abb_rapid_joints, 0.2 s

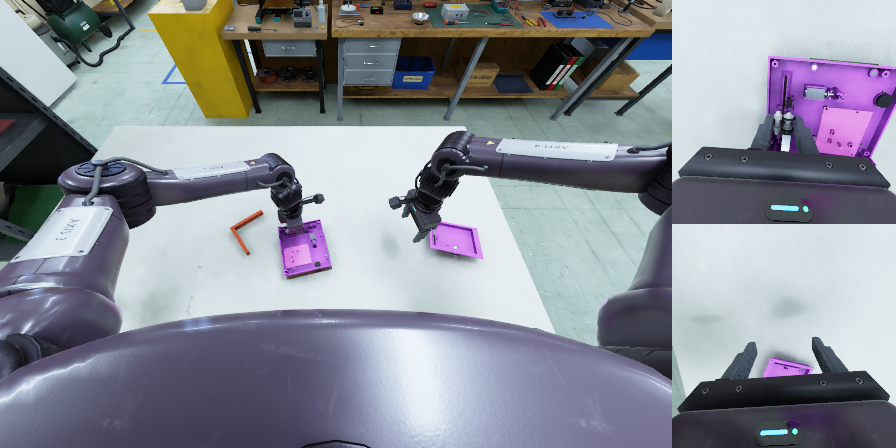R joints 93 47 -117 102 -65 -3 -140, 456 -230 151, 0 0 -100, 97 24 0, 78. L joints 72 28 -103 80 -63 -15 -116, 500 132 67, 8 1 -100, -97 -23 -8, 29. Torso joints 815. Base. Head 0 60. Camera 124 -1 749, 50 0 -87, 0 -100 0
T_ROB_R: MoveAbsJ [92.8,47.1,-116.9,101.8,-64.8,-3.1,-140.2], vmax, fine, tool0;
T_ROB_R: g_MoveTo 78.4;
T_ROB_L: MoveAbsJ [72.4,27.9,-103.4,79.9,-63.4,-15.5,-115.8], vmax, fine, tool0;
T_ROB_L: g_MoveTo 29.0;
Set_torso [815.2];
Set_base [0.0,0.0,0.0];
Set_head [0.0,60.0];

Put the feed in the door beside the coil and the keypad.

T_ROB_L: MoveAbsJ [72.3,27.7,-103.5,79.6,-63.2,-15.5,-115.9], vmax, fine, tool0;
T_ROB_L: g_MoveTo 0.0;
Set_base [-0.1,0.0,0.0];
Set_head [0.0,60.1];
